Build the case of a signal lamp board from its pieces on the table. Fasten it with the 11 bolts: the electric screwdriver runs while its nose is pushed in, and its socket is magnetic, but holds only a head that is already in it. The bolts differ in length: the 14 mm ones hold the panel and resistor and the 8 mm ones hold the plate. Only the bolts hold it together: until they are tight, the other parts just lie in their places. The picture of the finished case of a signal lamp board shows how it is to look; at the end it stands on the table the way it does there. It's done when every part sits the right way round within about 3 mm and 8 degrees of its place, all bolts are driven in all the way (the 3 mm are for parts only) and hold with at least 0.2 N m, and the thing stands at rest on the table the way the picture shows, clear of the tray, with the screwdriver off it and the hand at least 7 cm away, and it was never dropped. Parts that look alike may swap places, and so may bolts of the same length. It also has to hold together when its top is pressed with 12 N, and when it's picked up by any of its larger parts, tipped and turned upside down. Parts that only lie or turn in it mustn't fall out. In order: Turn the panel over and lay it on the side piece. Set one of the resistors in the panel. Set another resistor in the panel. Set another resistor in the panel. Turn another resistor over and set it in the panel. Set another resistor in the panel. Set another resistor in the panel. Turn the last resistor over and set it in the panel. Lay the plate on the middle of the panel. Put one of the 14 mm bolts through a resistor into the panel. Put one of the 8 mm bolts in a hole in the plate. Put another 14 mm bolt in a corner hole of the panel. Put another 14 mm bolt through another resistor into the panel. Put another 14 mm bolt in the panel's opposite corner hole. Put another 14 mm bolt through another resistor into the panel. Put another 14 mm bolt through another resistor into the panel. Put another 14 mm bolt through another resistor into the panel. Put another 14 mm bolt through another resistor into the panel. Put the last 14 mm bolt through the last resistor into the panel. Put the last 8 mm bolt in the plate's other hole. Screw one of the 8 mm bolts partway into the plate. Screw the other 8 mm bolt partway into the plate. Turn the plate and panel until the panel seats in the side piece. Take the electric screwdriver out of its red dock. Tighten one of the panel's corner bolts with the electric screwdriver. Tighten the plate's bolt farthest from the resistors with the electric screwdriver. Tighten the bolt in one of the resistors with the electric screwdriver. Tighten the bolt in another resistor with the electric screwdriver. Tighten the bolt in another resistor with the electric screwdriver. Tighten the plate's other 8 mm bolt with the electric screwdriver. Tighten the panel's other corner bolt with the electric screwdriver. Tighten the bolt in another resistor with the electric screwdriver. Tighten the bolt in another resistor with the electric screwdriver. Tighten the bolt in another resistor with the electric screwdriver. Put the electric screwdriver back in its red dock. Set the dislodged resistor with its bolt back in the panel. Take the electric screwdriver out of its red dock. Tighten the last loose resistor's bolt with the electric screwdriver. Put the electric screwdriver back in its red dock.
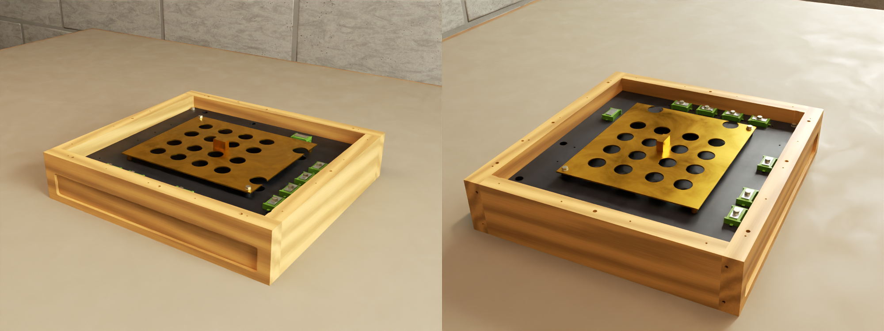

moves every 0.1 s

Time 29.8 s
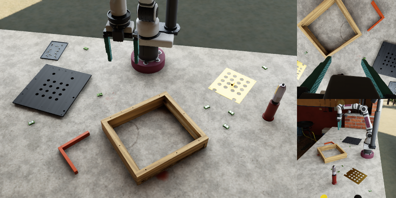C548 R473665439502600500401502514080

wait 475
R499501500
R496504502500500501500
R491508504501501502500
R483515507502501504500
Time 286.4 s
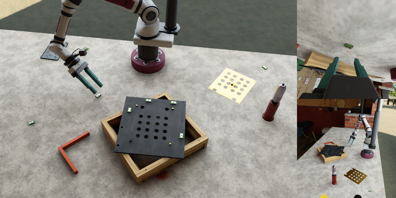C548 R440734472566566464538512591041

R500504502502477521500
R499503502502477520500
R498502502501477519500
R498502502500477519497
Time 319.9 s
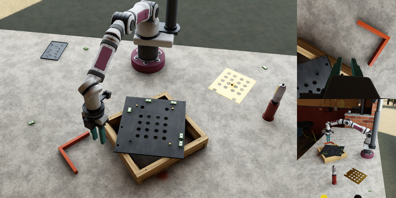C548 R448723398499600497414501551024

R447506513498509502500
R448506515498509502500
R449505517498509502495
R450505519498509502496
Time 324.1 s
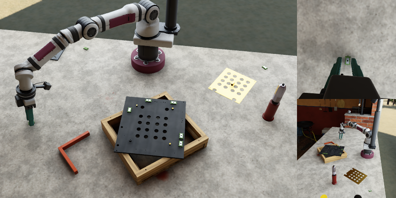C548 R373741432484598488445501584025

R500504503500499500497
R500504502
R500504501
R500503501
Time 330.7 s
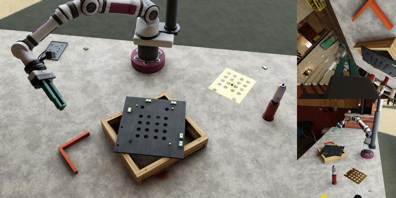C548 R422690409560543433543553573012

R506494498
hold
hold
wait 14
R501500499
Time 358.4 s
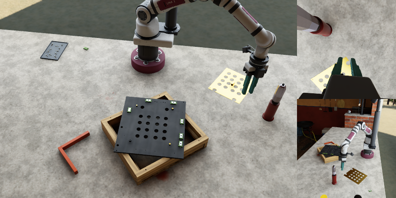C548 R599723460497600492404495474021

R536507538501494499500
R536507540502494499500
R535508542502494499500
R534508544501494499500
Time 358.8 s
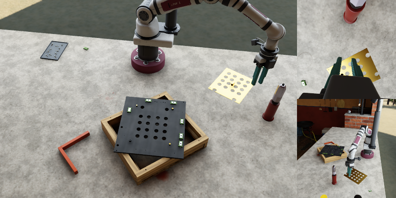C548 R614726478497600493406495466025

R533508547501494499500
R532508548501494498500
R530508548501494498503
R528507549501494497500
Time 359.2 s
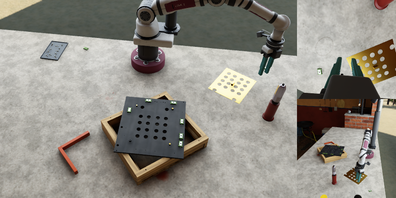C548 R627729498498600494409496458028

R527506551501494497496
R524507549501495497500
R521509544501496497500
R515513530501497498500
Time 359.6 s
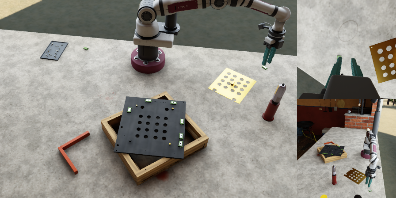C548 R636732518502600494413499451024

R508518515
R503519505501499499500
R501517501
R501511500
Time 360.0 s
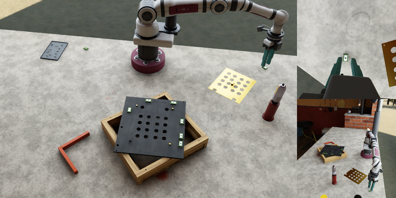C548 R638740522502600495414500450024

hold
hold
hold
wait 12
R500501500
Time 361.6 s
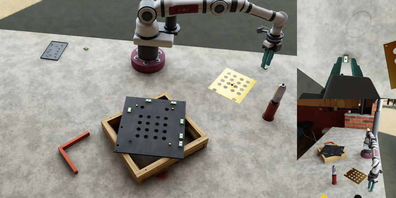C548 R638741522503600495414500450024

R500503500500500500503
R501504501500499499500
R502505502
R502505501500499500496
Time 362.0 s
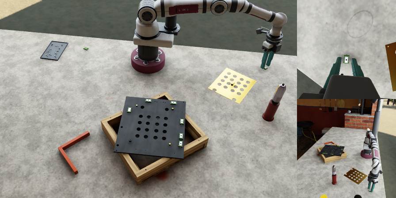C548 R638742522504600495414501449027

R500504500
R500504499
R501504499
R500503500
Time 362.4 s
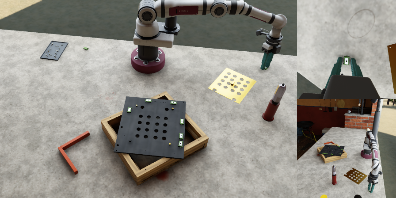C548 R638744522503600495414500448023

R500502500
R500503500
R500500500
hold
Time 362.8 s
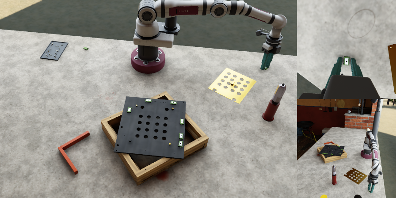C548 R638744522503600495414500448023

hold
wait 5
R500499500
R500498500500500500477
hold
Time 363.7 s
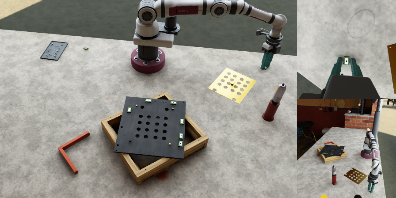C548 R638744522503600495414500449023

hold
hold
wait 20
R500499500
R500495500
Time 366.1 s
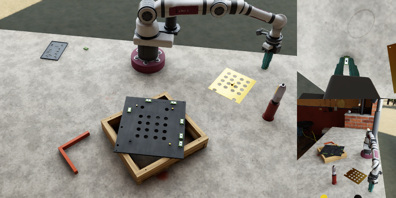C548 R638743522503600495414500449012

R500488500
R499479497499500500500
R496472492497499501500
R490472480493497504500
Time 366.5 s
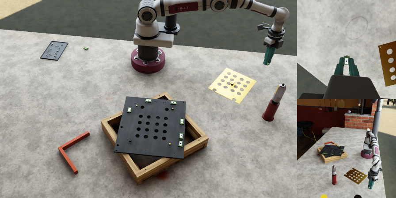C548 R637734520503600492415499447012

R484476468487495507500
R479480458483494510500
R476483454481493511500
R474483452480493512500
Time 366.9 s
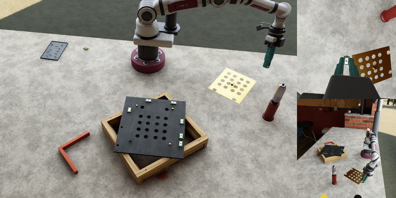C548 R629726502493595469422475442012

R474482452479494513500
R474482452480494514500
R475482451480494515500
R475482452480495515500
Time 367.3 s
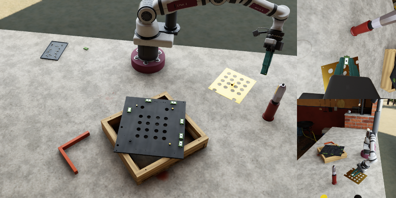C548 R619718481480580443435446447012

R473481453481496515500
R473480454481496516500
R474481456482496517500
R476482460484497516500
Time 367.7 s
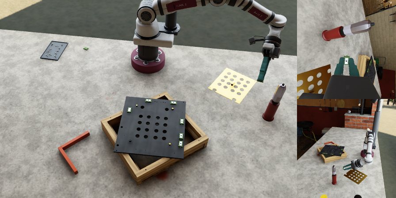C548 R608710462469557424453421460012

R480485467486498513500
R486489476490499510500
R491493485493499507500
R496496492
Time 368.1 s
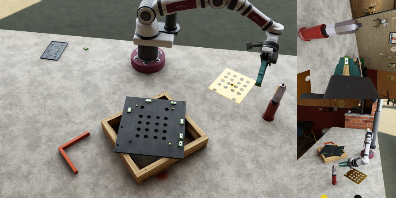C548 R603706454464544417463412470012

hold
R500500500
hold
R500500500
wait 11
R499500500
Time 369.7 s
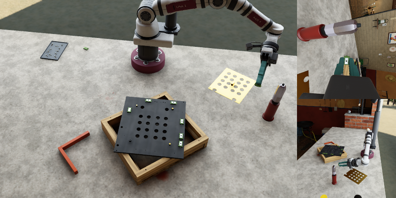C548 R602706453464542417464412471012

R494500499503499503500
R487501497508499506500
R476503495515499511500
R465504493522498514500
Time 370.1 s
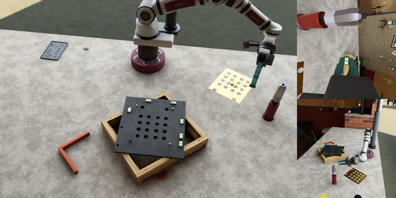C548 R595707451461550423475414456012

R455505491528496515500
R448507491531496514500
R447507493532496511500
R448507495532496507500
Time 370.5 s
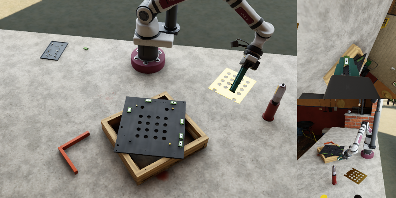C548 R574710447455572447493438421012

R449506497530496502500
R448505499528496499500
R449505500526497495500
R450505501524498492500
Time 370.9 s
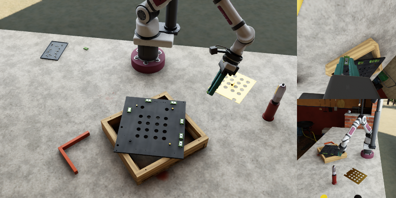C548 R552712447461589477497474403012

R451504502520498489500
R452503502517499487500
R454503502513500486500
R455503502510501485500
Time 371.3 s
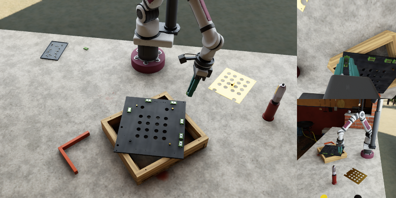C548 R533713447481598498495497400012

R456503502506503484500
R457504502503504484500
R461505502500504487500
R467507501499503490500
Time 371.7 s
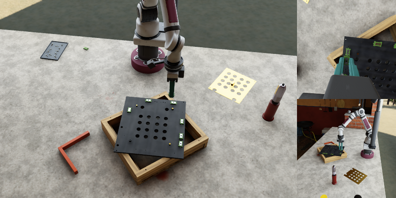C548 R516715448504600502490502400012

R480513500499502495500
R492518500499501498500
R498517500
R500513500
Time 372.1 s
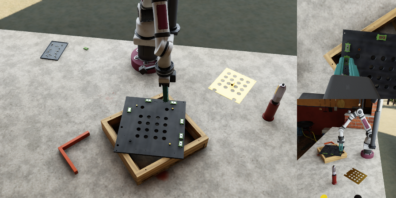C548 R512722448507600501489502401012

R500507500
hold
hold
R500500500
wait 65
R500502500500500501500
R500504501499499501500
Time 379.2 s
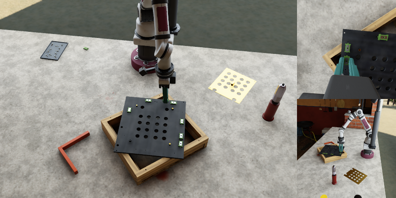C548 R512724448507600501489502401012

R499505501
R499505500499499501500
R499504500
R499503500
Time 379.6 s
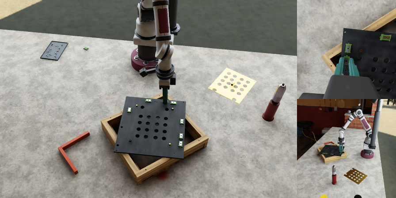C548 R512725448506600500490500400012

R499503500
R500503500
R501503500
R501504500
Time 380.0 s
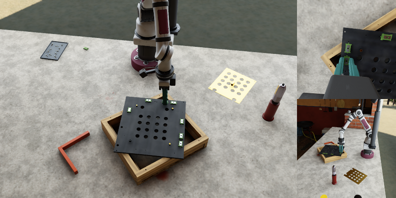C548 R512726448505600500490500400012

R500505500
R500500500
hold
hold
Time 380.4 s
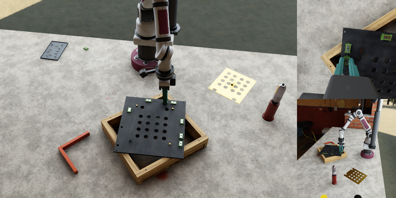C548 R512726448505600500490500400012

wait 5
R500499500500500500515
R500499500500500500508
hold
hold
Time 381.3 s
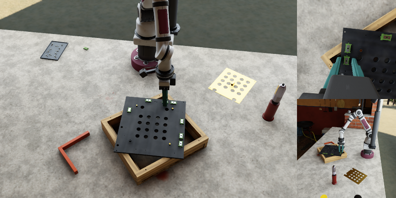C548 R512726448505600500490500400026

hold
hold
hold
R500498500
R500495500
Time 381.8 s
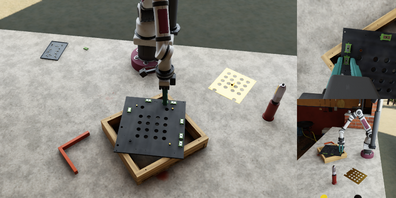C548 R512726448505600500490500400020

R500493500
R500493500
R500495500
hold
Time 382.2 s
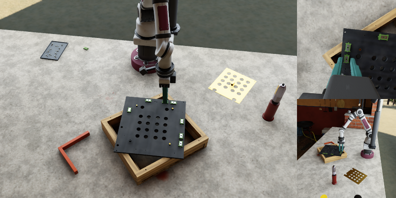C548 R512723448505600500490500400020

hold
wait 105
R500496500
R501490500
R498484499500501500500
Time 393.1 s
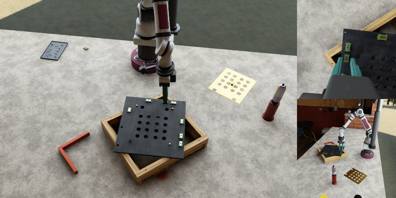C548 R512721448506600500490500400020

R492479498501503500500
R479482497501506499504
R464491496500511499500
R453500496500514499500
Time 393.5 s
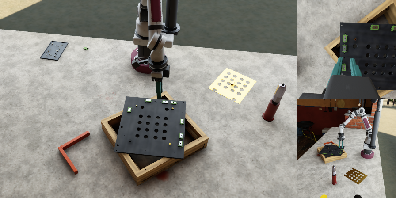C548 R503714446507600499481501402023

R449504498500516499500
R448506502500516499500
R448507506500516500500
R448507510500517500500
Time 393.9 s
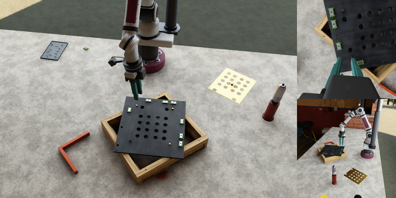C548 R484716446510599498462502408024

R448506513500517500500
R448505516500516500505
R450506519500516500500
R451506522500517500503
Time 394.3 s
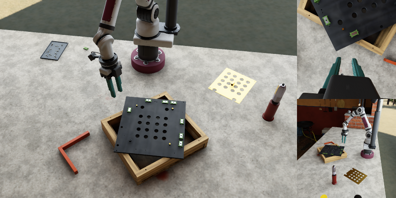C548 R460719453511599494438502422029

R453506525500517500500
R455505529500516501500
R456504531500516501500
R458505534500517500500
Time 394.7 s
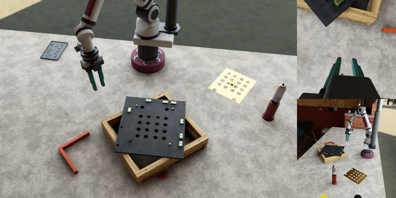C548 R443720462511599490423502436027

R460507538500517500500
R463507541500516501503
R466506542500517501500
R469506544501517500504
